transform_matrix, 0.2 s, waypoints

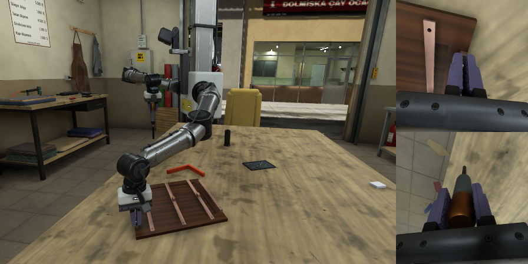R 301 -11 1022, 0 -21 -98, -100 0 0, 30. L 484 725 792, 0 0 -100, 100 0 0, 4. Base. Camera 528 1366 1235, -35 -90 -25, -94 35 2
right matrix: -0.003 -1.000 0.001 0.301 -0.979 0.003 -0.206 -0.011 0.206 -0.001 -0.979 1.022; gripper: 0.030
left matrix: -0.004 1.000 0.003 0.484 1.000 0.004 0.004 0.725 0.004 0.003 -1.000 0.792; gripper: 0.004
base: 0.000 0.000 0.000

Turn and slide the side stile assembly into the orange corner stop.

right matrix: -0.003 -1.000 0.001 0.301 -0.979 0.003 -0.206 -0.011 0.206 -0.001 -0.979 1.023; gripper: 0.000
left matrix: -0.003 1.000 0.003 0.484 1.000 0.003 0.004 0.725 0.004 0.003 -1.000 0.792; gripper: 0.000
